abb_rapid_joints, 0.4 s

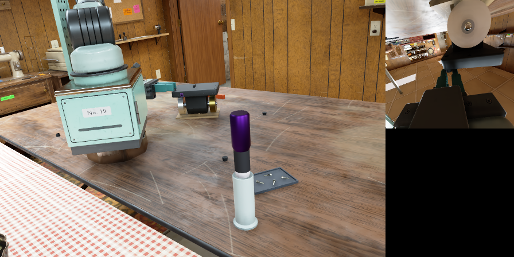R joints -103 73 -9 114 -61 79 0, 186 259 132, 94 -34 0, 34 94 -1, 14. Camera 243 -975 408, 0 94 -35, 99 -4 -10
MoveAbsJ [-102.6,72.6,-9.3,113.5,-60.7,79.3,0.1], vmax, fine, tool0;
g_MoveTo 14.1;

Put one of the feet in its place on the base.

g_MoveTo 25.1;
